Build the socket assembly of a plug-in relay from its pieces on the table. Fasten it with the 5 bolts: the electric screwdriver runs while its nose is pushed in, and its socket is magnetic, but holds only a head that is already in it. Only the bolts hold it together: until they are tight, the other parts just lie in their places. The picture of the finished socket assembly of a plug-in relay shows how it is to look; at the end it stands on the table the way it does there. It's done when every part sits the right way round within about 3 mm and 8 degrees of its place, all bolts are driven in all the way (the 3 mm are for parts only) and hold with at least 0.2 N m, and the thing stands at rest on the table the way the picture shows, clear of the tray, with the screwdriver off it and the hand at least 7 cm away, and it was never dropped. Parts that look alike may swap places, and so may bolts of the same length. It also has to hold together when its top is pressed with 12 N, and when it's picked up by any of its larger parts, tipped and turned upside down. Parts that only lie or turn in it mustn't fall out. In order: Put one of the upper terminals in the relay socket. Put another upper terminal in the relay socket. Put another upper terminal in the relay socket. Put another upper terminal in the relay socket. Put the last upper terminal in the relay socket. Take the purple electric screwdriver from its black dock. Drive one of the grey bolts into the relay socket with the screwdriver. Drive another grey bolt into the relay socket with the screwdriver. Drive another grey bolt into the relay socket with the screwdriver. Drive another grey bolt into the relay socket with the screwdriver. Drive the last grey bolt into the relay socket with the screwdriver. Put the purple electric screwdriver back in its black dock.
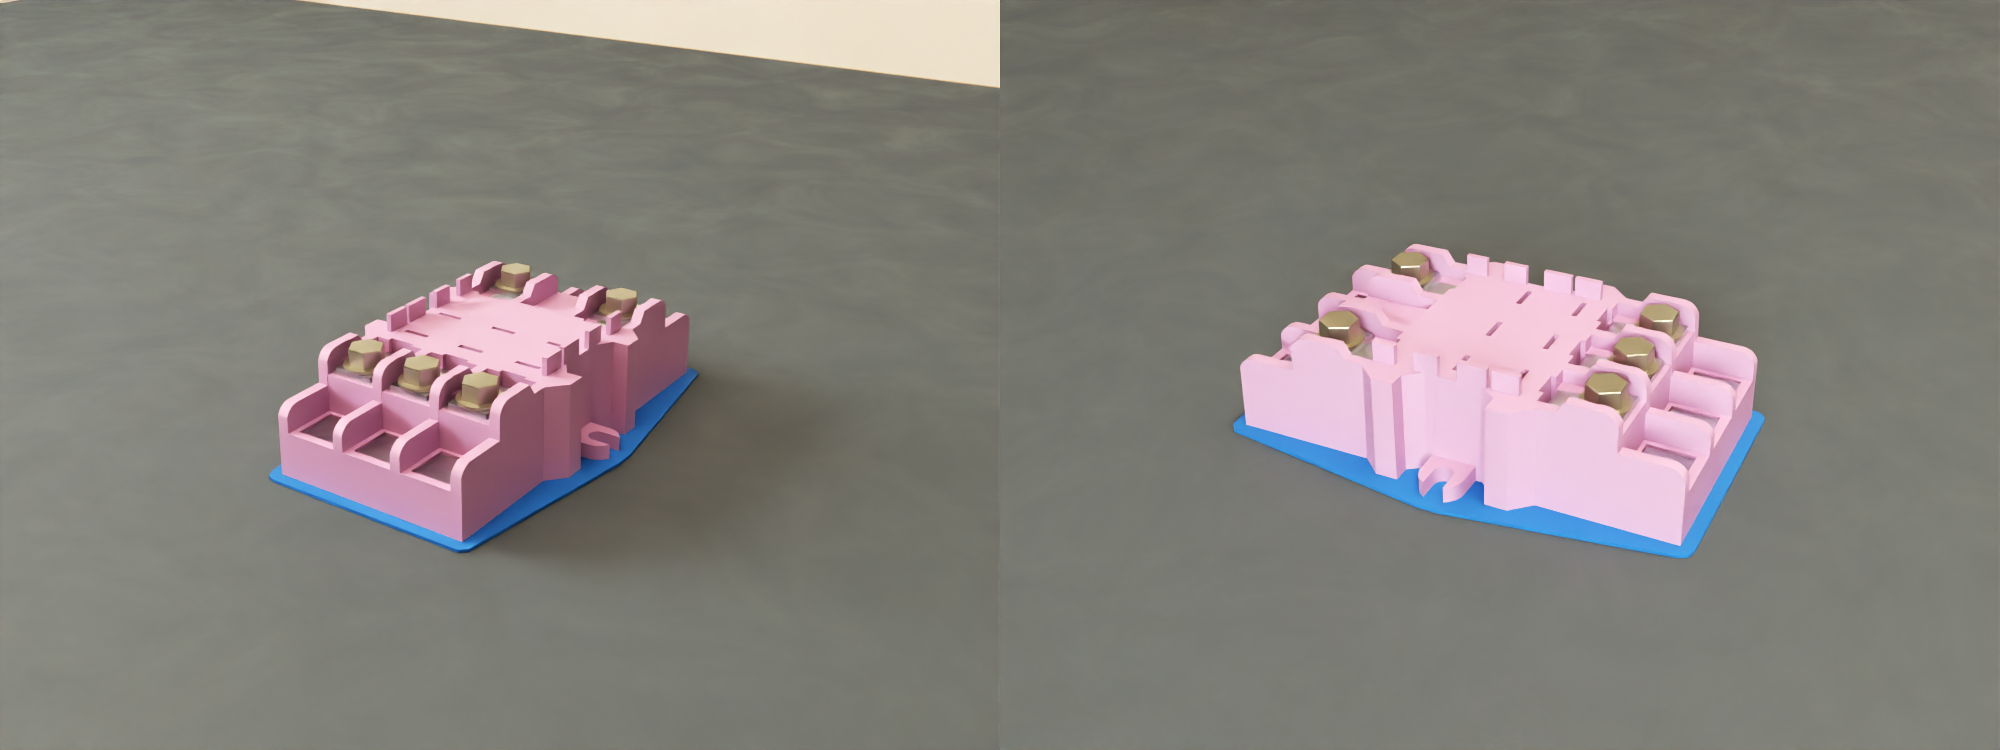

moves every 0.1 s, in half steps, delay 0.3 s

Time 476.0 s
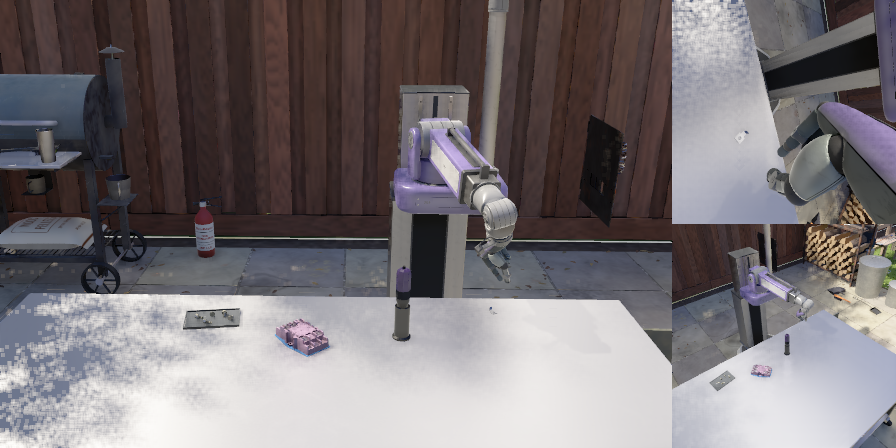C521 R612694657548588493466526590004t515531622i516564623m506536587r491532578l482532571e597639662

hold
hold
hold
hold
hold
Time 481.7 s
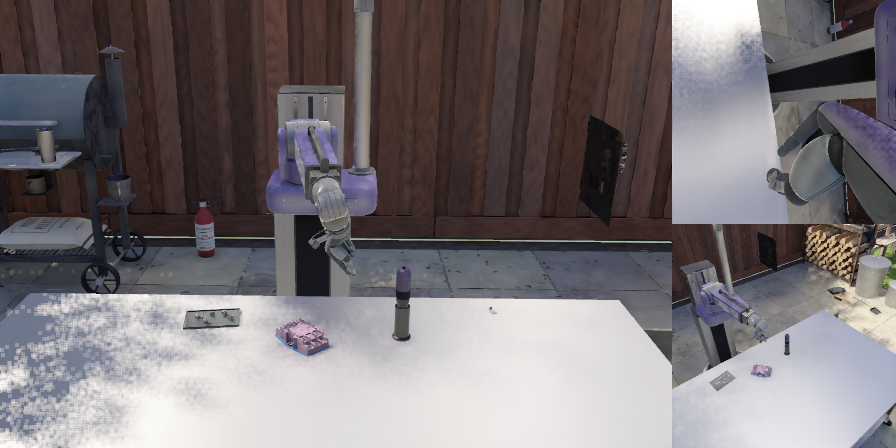C521 R509690657553585497457530585004t515531622i516564623m506536587r491532578l482532571e493635661

R524480500482440471500
R527484496482440471500
R529486498482440471500
R529486506484440471500
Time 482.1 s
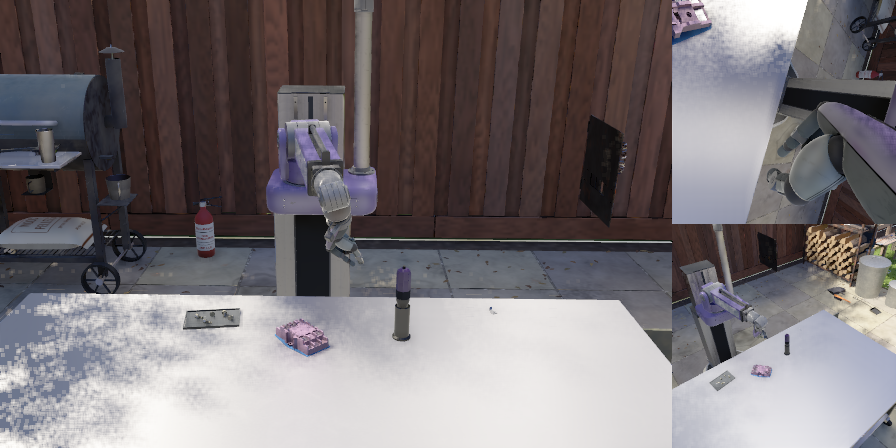C521 R513684660567573512436549559004t515531622i516564623m506536587r491532578l482532571e494631666

R529488512488440474500
R530490518490438474500
R531494523492436473500
R530496527494436473500
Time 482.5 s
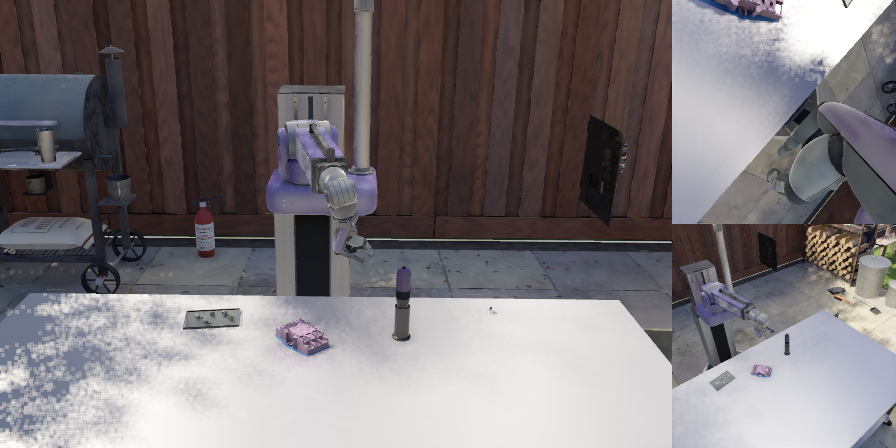C521 R520681661571562534430567523004t515531622i516564623m506536587r491532578l482532571e497629666

R530498527494438473500
R531500523494438473500
R536504519496438473500
R539504512496438473500
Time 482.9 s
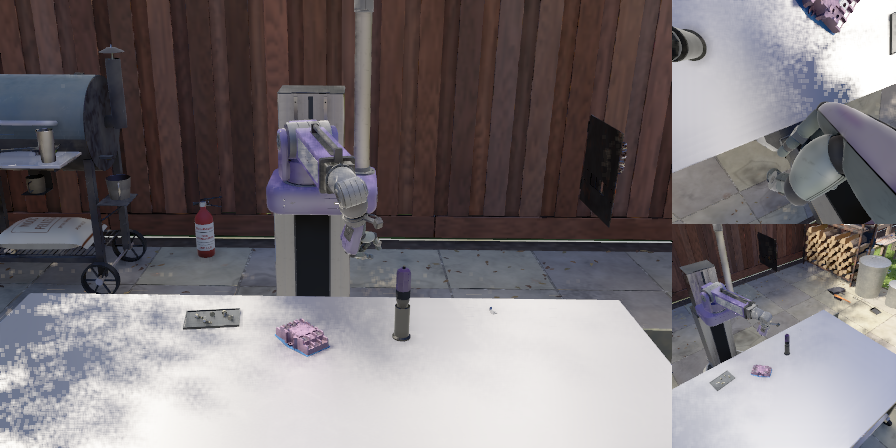C521 R526680667560552561441580489004t515531622i516564623m506536587r491532578l482532571e503629666

R541502508496438473500
R542502506498438473500
R542502504498438473500
R542504504498438471500
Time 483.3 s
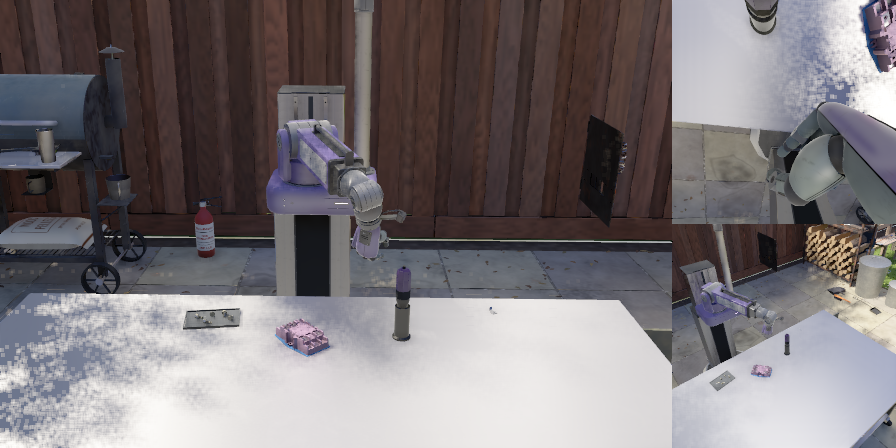C521 R533681671537546581467588466004t515531622i516564623m506536587r491532578l482532571e510631666

R542504504498438471500
R542506506500438472500
R542506506500440472500
R542504506500440470500
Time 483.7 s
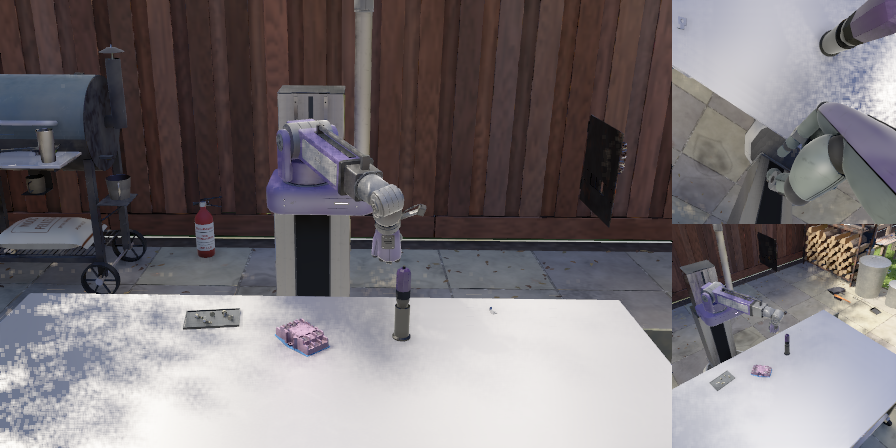C521 R541682672507543590501590457004t515531622i516564623m506536587r491532578l482532571e521633662

R544504504500440470500
R546506505500440470500
R548508505500438470500
R546508507500440470500
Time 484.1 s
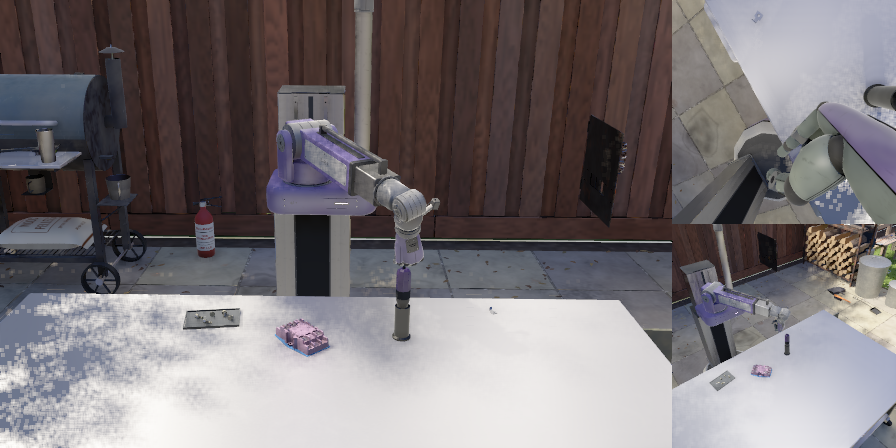C521 R548683673476544587536587466004t515531622i516564623m506536587r491532578l482532571e533635660

R545506509502440470500
R543504508499442467500
R542502506493442465500
R540502506482446459500
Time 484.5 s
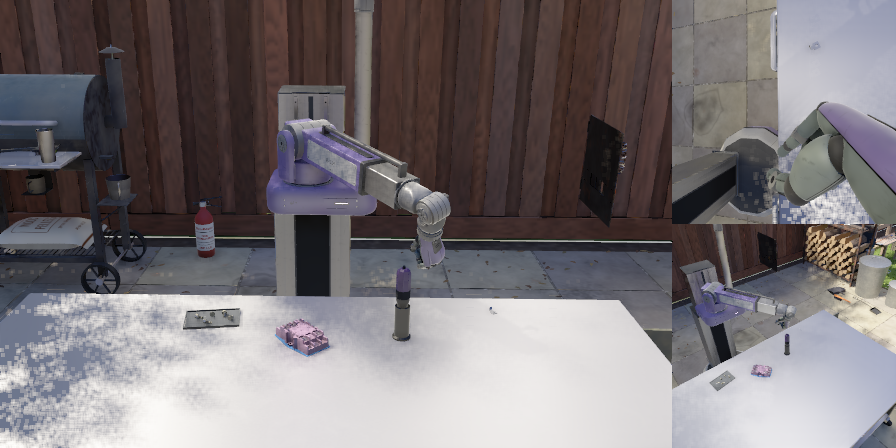C521 R557685673452552571564576488004t515531622i516564623m506536587r491532578l482532571e546637659

R539504508469450451500
R537506507459452448500
R539508510455452447500
R539510508456450453500
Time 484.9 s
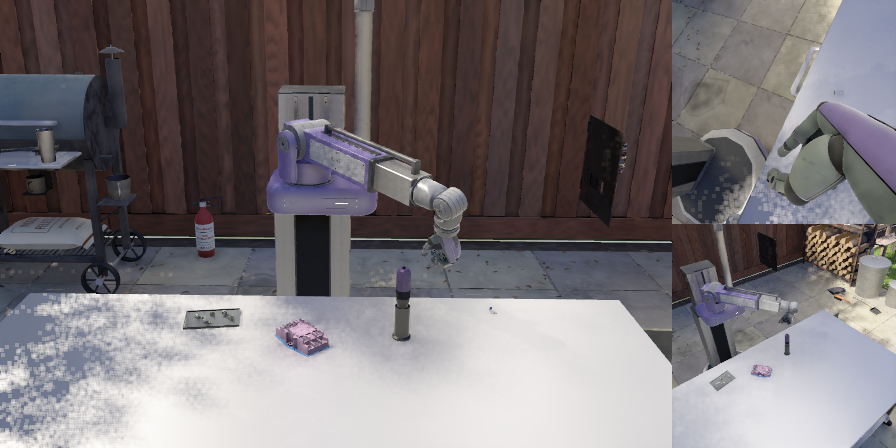C521 R566687673444570544581557513004t515531622i516564623m506536587r491532578l482532571e555636663

R538512506463446464500
R538516500472440474500
R541520496479436481500
R542520492490434488500
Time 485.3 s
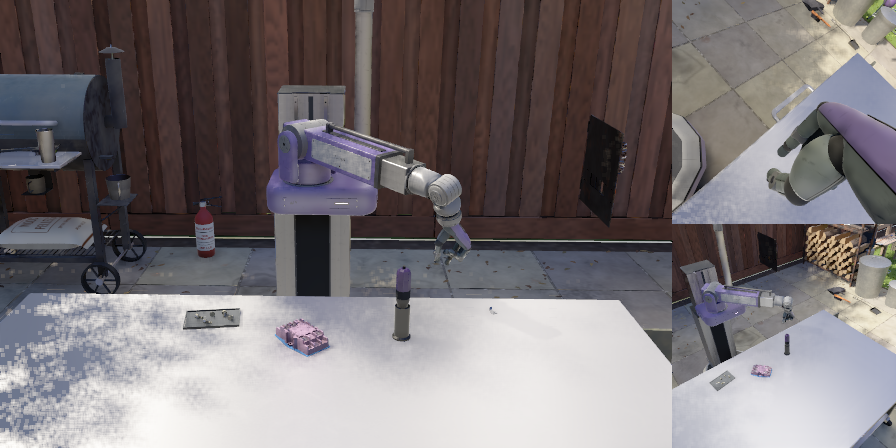C521 R575690673463593503589534530004t515531622i516564623m506536587r491532578l482532571e553632677

R546522493498430498500
R550524487513422508500
R553528484528418516500
R556532480538416518500
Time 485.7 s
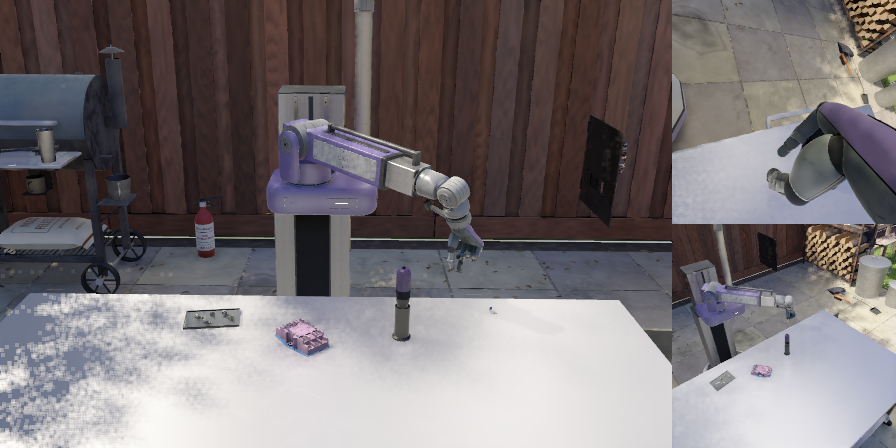C521 R584694671478595478571530563004t515531622i516564623m506536587r491532578l482532571e558635680

R556534478538418514500
R556536476532424503500
R556538474522432487500
R550538473515442478500
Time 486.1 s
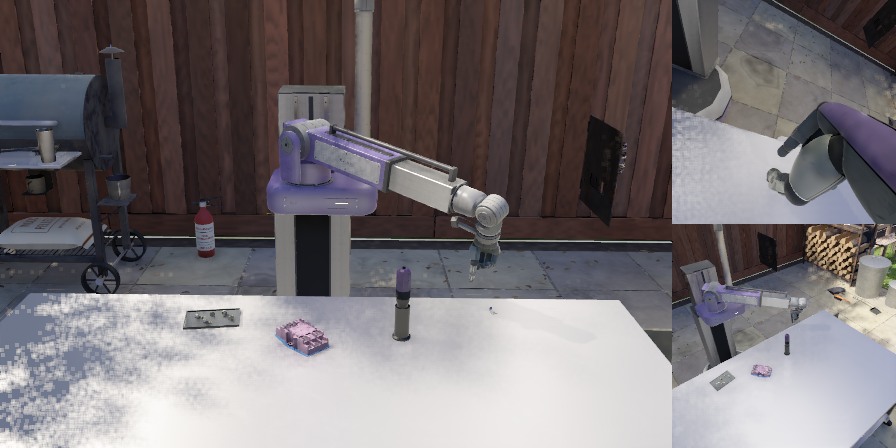C521 R595700668481597485522519596004t515531622i516564623m506536587r491532578l482532571e580642667

R542536476509454477500
R531530482507468481500
R515522492504482488500
R504512499501492494500
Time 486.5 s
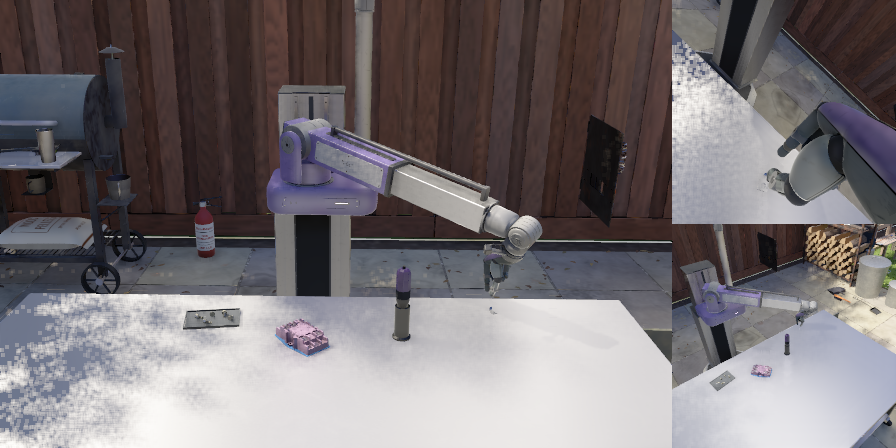C521 R607708663494600494477505597004t515531622i516564623m506536587r492532578l482532571e599652657

hold
R498500500
hold
hold
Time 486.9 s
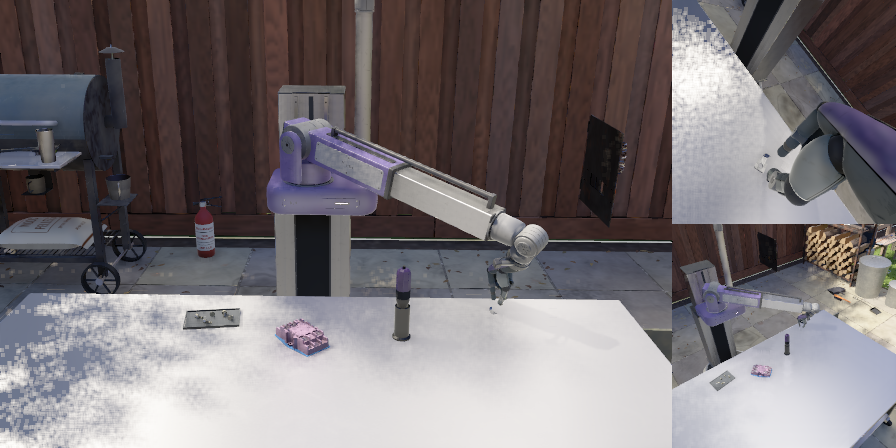C521 R611713662502600496466505594004t515531622i516564623m506536587r492532578l482532571e603656655

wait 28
B500505500
B499513500
B499523500
B498532500
B498540499
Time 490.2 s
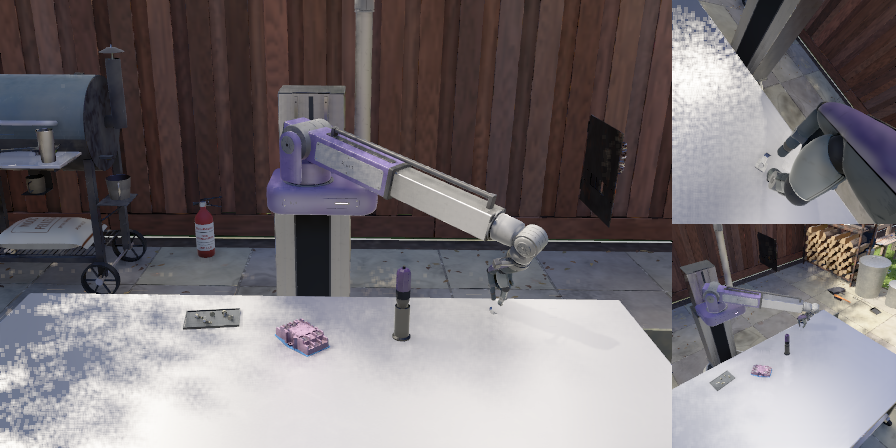C521 R611713661502600495466505594004t515531622i516564623m506536587r492532578l482532571e604657655

B497548499
R500498502 B497554500
B497559500
B497563499
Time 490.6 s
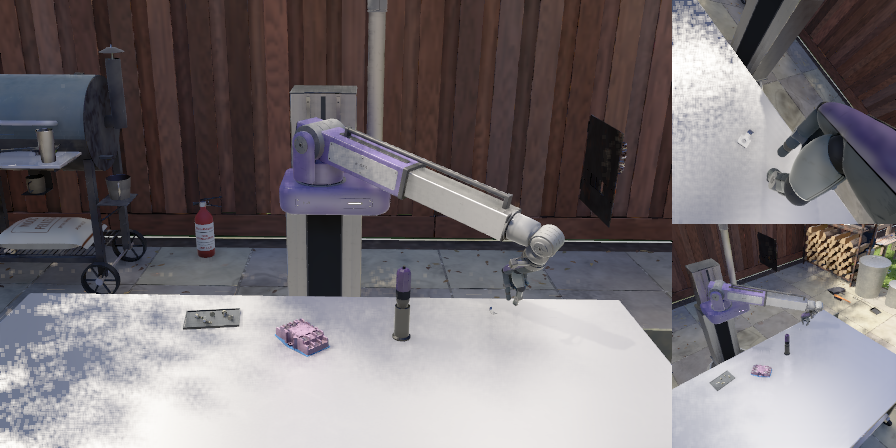C521 R623713661502600495466505594004t515531622i516564623m506536587r491532578l482532571e616657655

B497566499
B496567500
B496569500
B496568499
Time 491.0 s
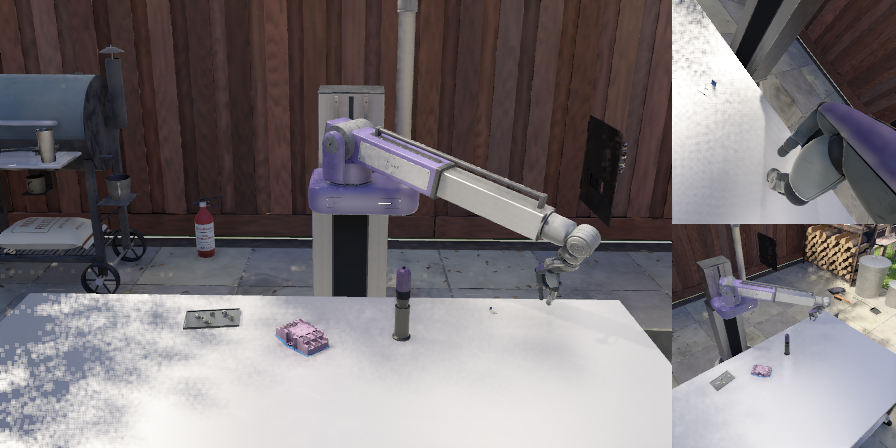C521 R647713662502600495467505594004t515531622i516564623m506536587r491532578l482532571e640657655

B497564499
B497560500
B497557500
B497551499
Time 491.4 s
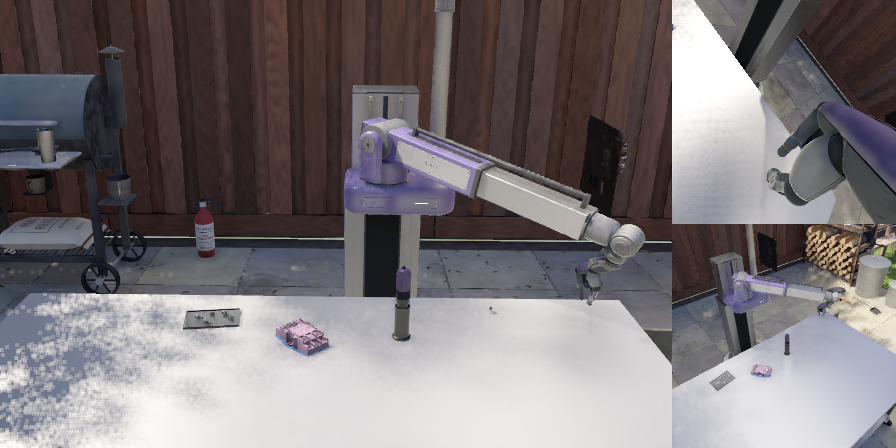C521 R675713662502600495467505594004t515531622i516564623m506536587r492532578l482532571e667657656

B498543499
B498535500
B499526500
B499517500
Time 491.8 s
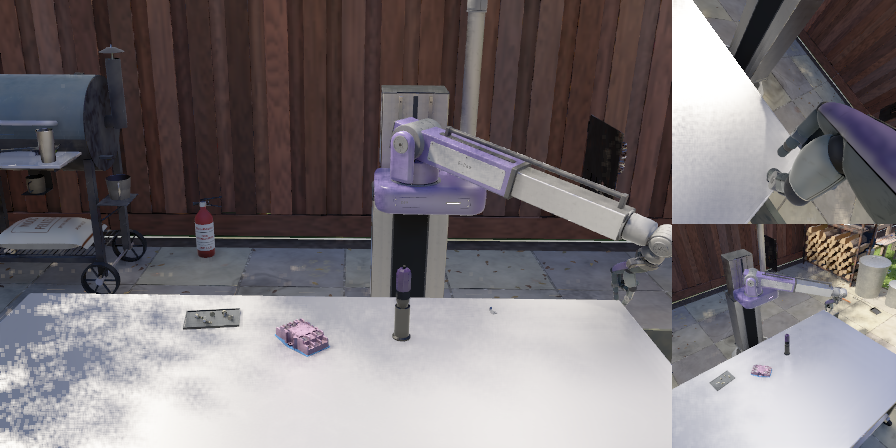C521 R698713662502600495467505594004t515531622i516564623m506536587r491532578l482532571e690656656

B500508500
hold
hold
hold
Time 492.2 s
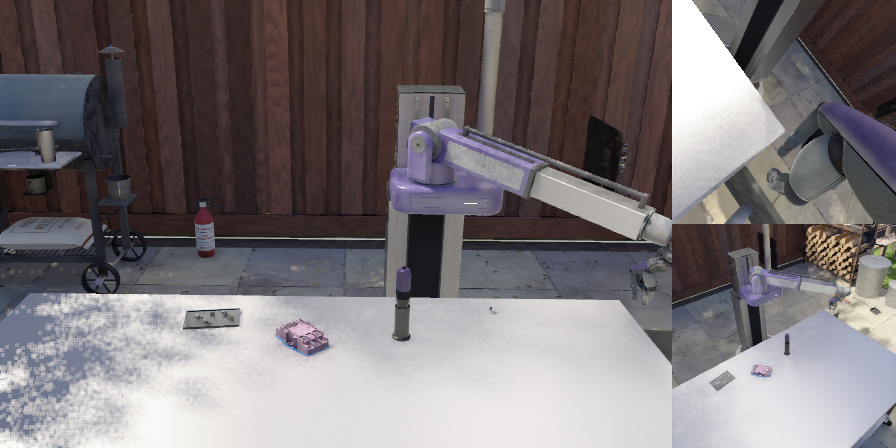C521 R709713662502600495467505594004t515531622i516564623m506536587r492532578l482532571e702656656

hold
hold
hold
hold
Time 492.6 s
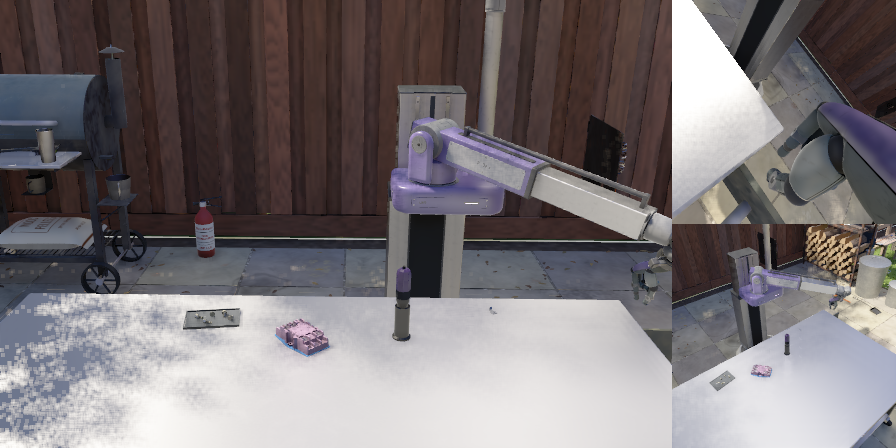C521 R710713662502600495467505594004t515531622i516564623m506536587r491532578l482532571e702656656

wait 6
R498498502500502502500
R494498501497510506500
R488498500496520512500
R480498499493534519500
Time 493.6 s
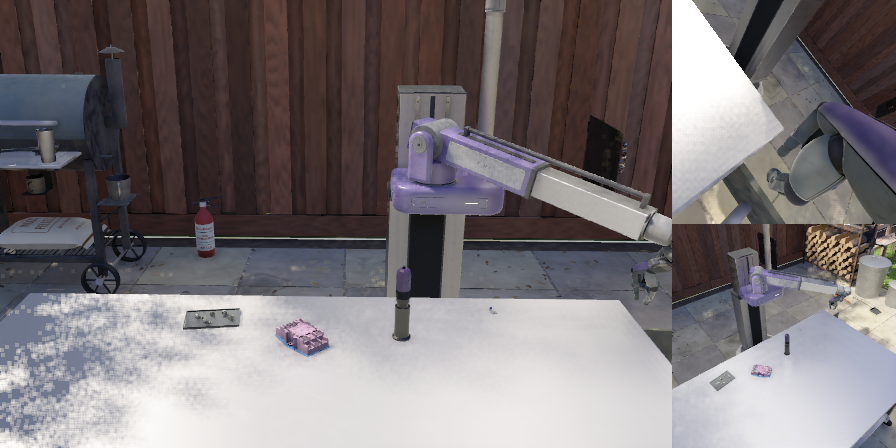C521 R710713662502600495467505594004t515531622i516564623m506536587r492532578l482532571e702657656

R472498500490548525500
R467496501488556525500
R464494501483564520500
R464496501475570509500
